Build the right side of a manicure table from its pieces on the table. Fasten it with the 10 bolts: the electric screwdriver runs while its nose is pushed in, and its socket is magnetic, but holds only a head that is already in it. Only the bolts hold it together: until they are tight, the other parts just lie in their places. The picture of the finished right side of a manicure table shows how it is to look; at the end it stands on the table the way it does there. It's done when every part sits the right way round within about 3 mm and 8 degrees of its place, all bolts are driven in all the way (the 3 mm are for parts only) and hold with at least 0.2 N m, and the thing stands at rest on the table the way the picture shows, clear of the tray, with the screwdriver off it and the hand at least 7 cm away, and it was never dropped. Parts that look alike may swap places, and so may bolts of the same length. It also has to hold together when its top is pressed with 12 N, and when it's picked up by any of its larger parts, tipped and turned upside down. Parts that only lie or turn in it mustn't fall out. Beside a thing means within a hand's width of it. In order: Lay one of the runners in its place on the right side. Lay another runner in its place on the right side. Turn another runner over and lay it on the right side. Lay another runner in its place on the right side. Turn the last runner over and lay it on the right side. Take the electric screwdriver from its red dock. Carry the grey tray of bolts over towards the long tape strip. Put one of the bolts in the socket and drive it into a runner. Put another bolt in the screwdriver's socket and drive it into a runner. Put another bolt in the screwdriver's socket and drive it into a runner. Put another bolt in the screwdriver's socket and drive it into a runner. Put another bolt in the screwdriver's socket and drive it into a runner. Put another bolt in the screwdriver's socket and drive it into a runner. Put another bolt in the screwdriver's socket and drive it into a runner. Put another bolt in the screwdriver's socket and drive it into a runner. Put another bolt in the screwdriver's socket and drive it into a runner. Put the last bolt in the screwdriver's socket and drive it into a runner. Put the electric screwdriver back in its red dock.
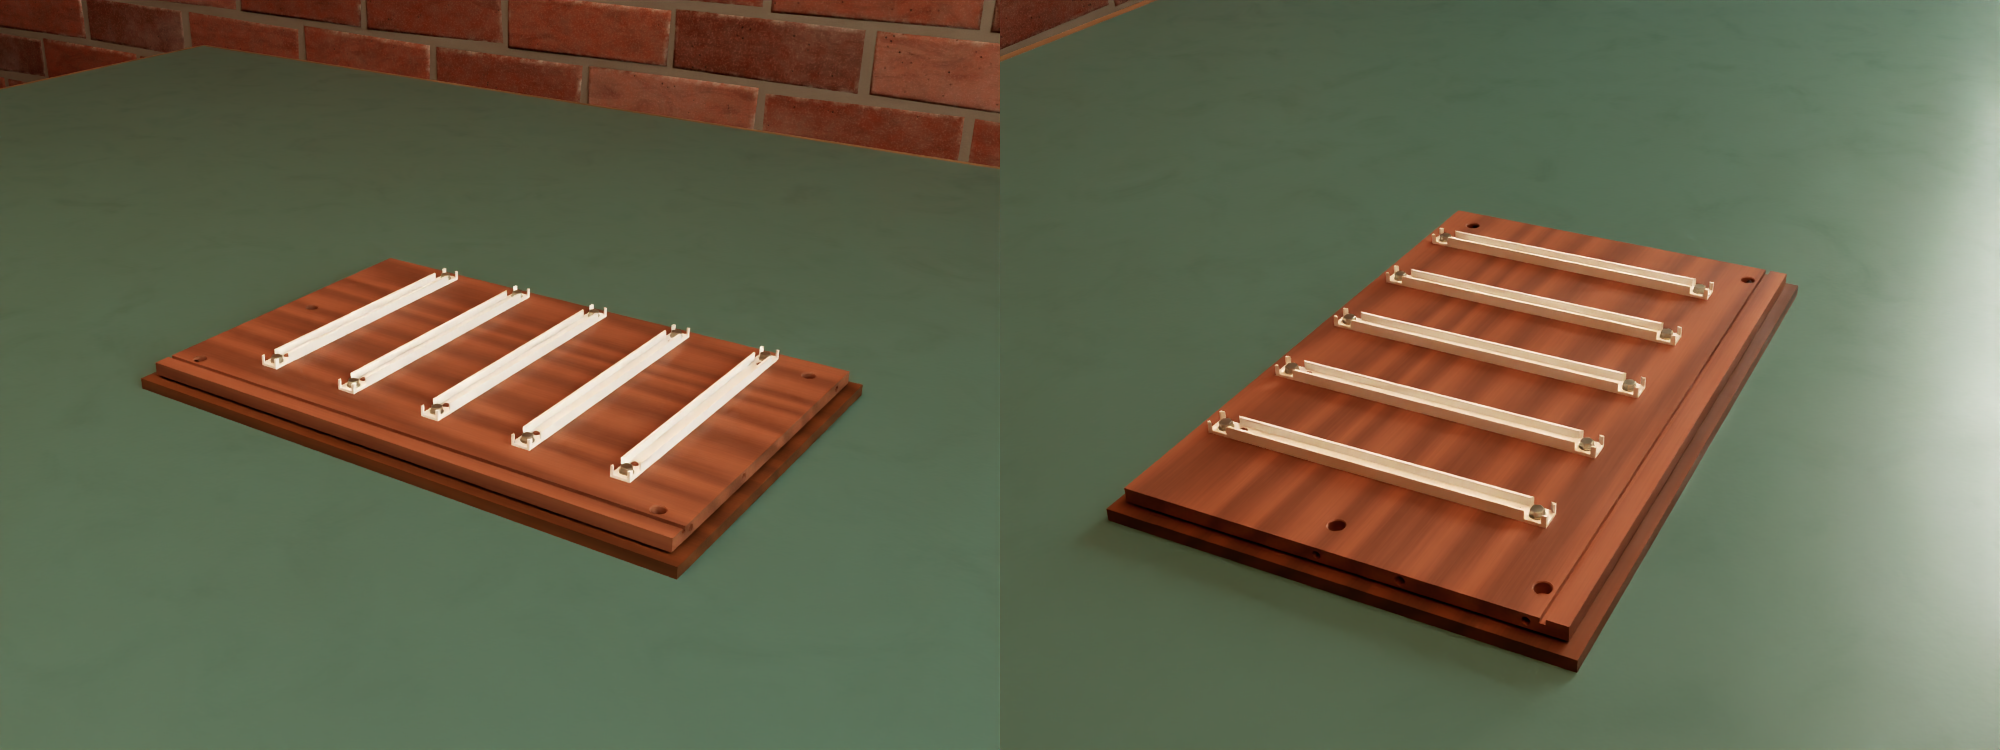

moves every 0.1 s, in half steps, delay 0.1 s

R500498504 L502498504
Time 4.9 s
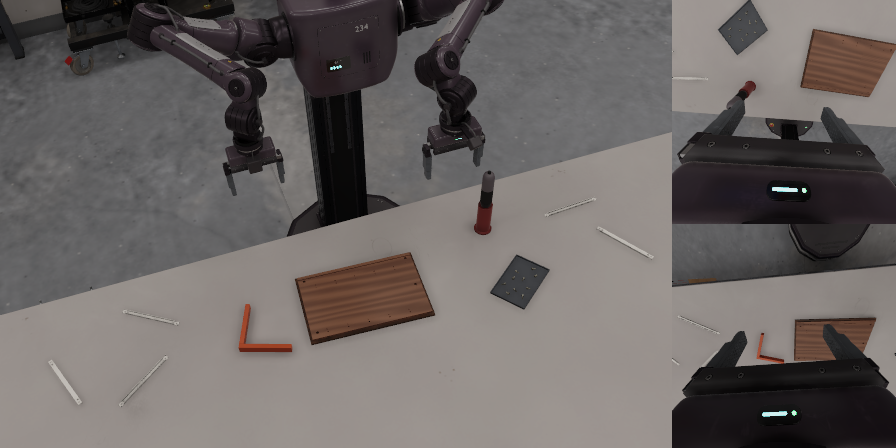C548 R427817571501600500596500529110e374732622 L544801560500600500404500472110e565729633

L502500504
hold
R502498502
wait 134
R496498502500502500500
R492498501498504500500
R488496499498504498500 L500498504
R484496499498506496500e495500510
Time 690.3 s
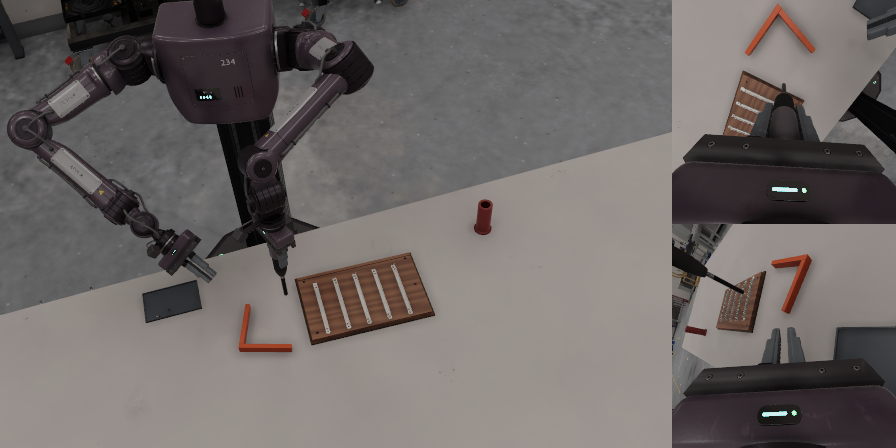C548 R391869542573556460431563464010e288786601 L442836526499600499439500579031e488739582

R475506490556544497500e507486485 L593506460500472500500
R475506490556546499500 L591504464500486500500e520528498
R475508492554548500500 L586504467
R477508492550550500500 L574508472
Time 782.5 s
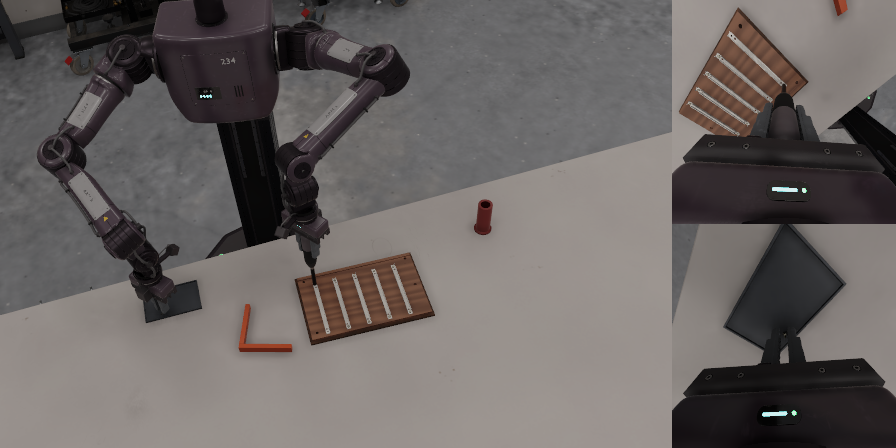C548 R357885531499600498585499447010e309794583 L456850544500600498422501562031e507748590

R502508502
R500506500
hold
R500500502
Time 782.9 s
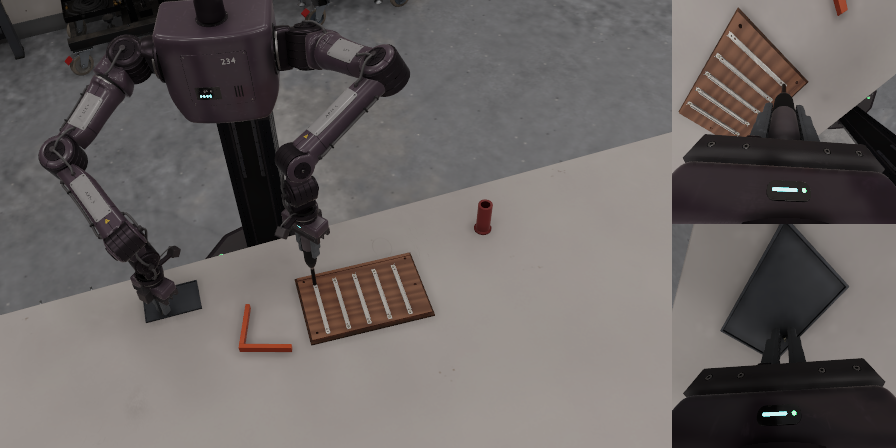C548 R357887531499600498585499447010e310795583 L456850544500600498422501562031e507748590

R502500502
R500500502500500500496
hold
hold
hold
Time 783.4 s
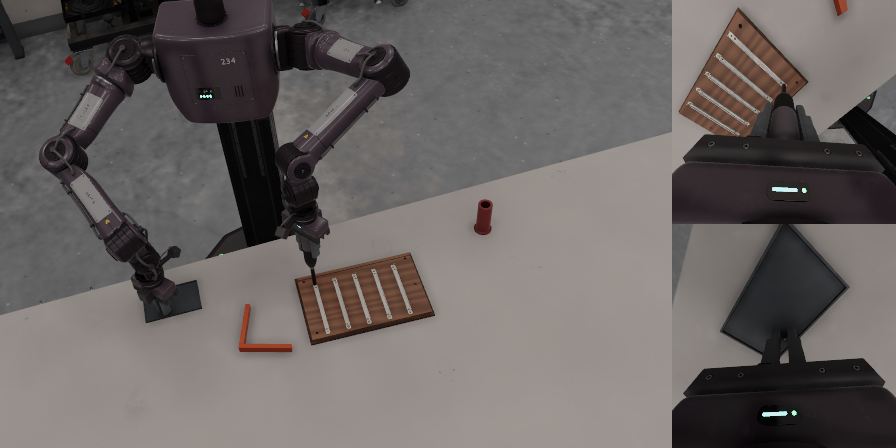C548 R358887531499600498585499447010e310795583 L456850544500600498422501562031e507748590

hold
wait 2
R500496504
R499496508
R497496512
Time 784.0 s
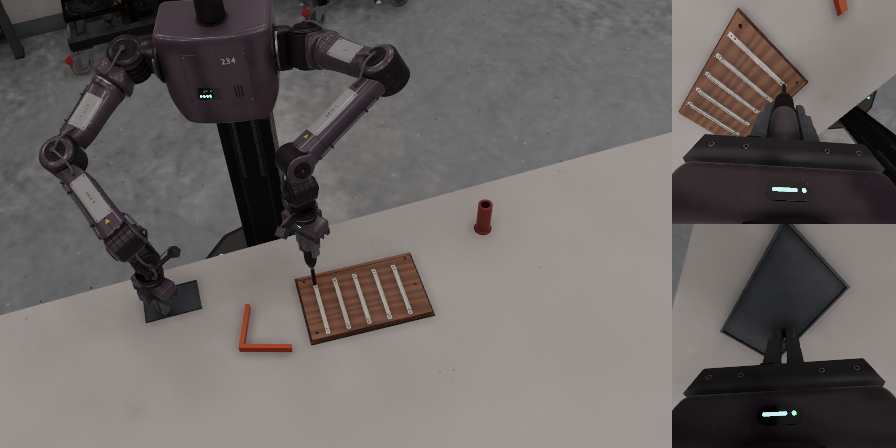C548 R358887531499600498585499447007e310795583 L456850544500600498422501562031e507748590

R495498514
R495498516
R495500516
R497502512
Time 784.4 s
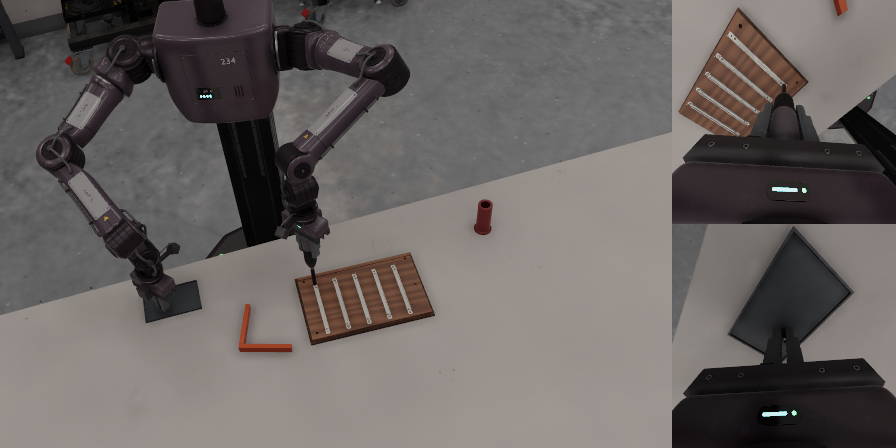C548 R357886534500600498585499447007e308795585 L456850544500600498422501562031e507748590

R499502508
hold
R500500502500500500504
hold
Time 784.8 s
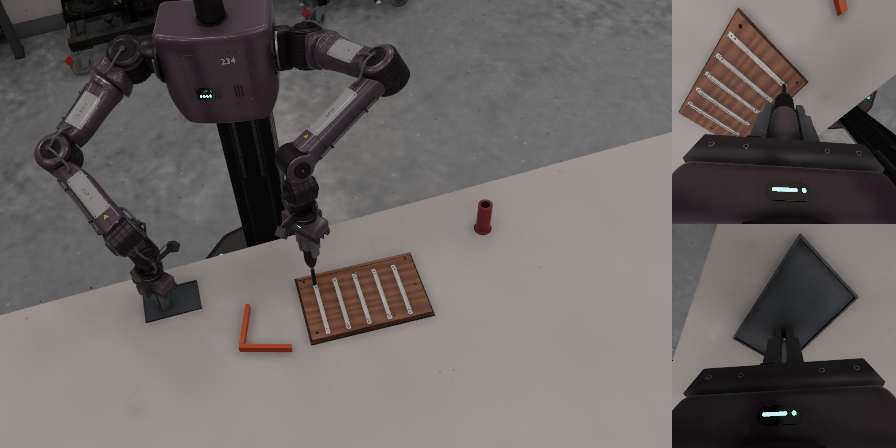C548 R356887536500600498585499447007e307795586 L456850544500600498422501562031e507748590

hold
hold
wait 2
R498498502
R498498500
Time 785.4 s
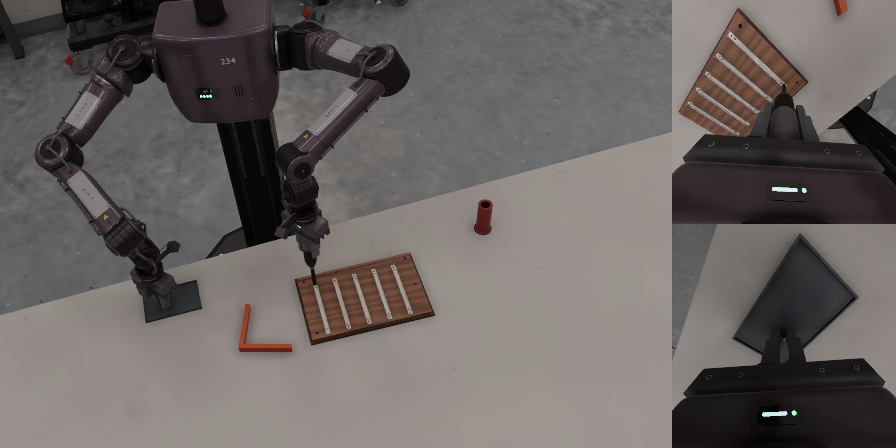C548 R356887536500600498585499447011e307795586 L456850544500600498422501562031e507748590

R496498496
R493500493
R493500491
R493498489
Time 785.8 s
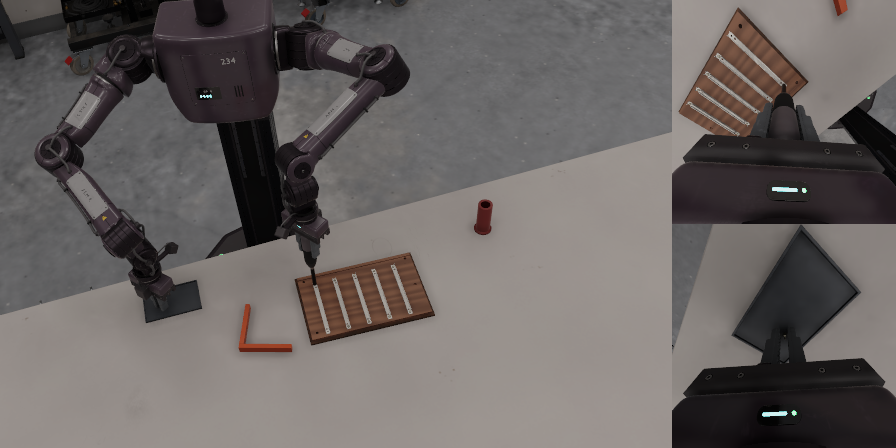C548 R355887534499600498585499447011e307795586 L456850544500600498422501562031e507748590

R493498489
R493500493
R496500496
hold
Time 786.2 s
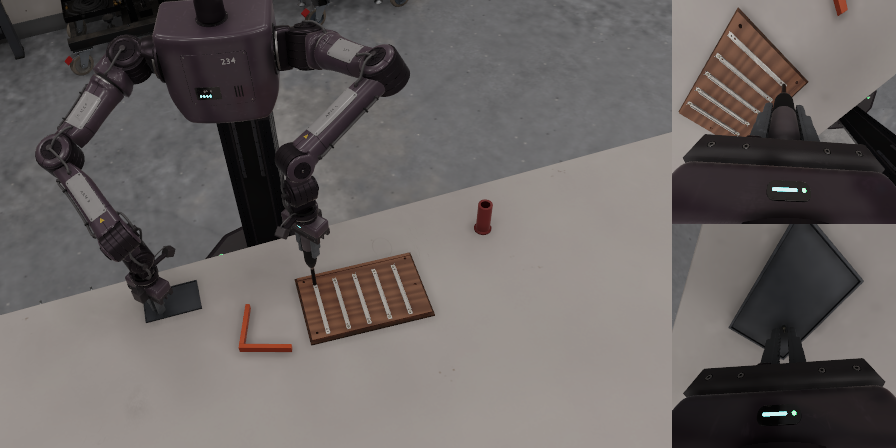C548 R354887532500600498585499447011e307795585 L456850544500600498422501562031e507748590

R500502500
hold
hold
hold
hold
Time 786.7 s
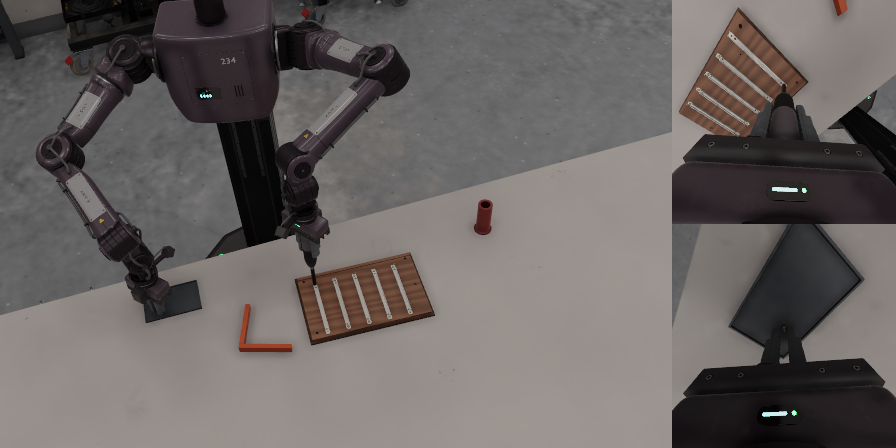C548 R354887532499600498585500447011e308795585 L456850544499600498422501562031e507748590

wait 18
R500502502498500500489
hold
R500502502500500500500
hold
